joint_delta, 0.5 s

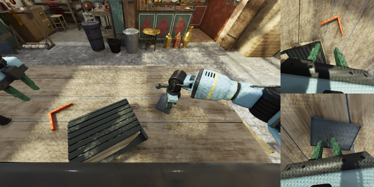R joints 104 35 -93 90 -102 80 154, 535 -180 29, 0 0 -100, 99 -12 0, 28. L joints 151 77 -112 108 -80 98 -56, 434 438 256, 0 0 -100, 100 6 0, 46. Torso joints 398. Base. Head 0 50. Camera 194 0 538, 64 0 -77, 0 -100 0

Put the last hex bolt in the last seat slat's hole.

R498506500501499498500487 E500500
